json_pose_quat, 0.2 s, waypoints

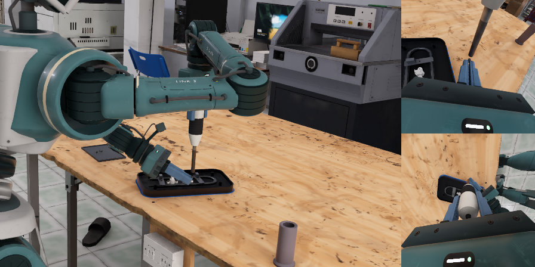R 426 -123 245, 1 1 -100, -99 -10 -1, 37. L 417 -109 62, 58 -69 -44, -77 -64 0, 2. Base. Camera -485 -1133 592, 65 71 -28, 75 -66 6
{"right": {"position": [0.426, -0.123, 0.245], "rotation": [0.005, -0.743, 0.669, 0.000], "gripper": 0.037}, "left": {"position": [0.417, -0.109, 0.062], "rotation": [0.226, 0.769, -0.358, 0.480], "gripper": 0.002}, "base": [0.000, 0.000, 0.000]}

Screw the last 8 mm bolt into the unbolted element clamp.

{"right": {"position": [0.425, -0.123, 0.245], "gripper": 0.000}, "left": {"gripper": 0.003}}
